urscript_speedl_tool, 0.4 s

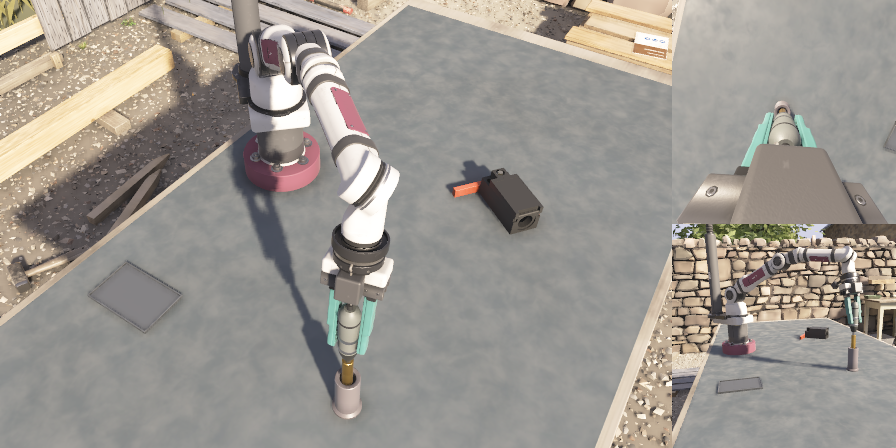R 16 680 423, -8 97 -23, -94 0 33, 30. Camera 880, 0 73 68, 100 0 0

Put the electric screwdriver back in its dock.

speedl(in_tool([-0.027, -0.001, 0.102, 0.00, 0.00, 0.00]), a=5)
rq_move(254)
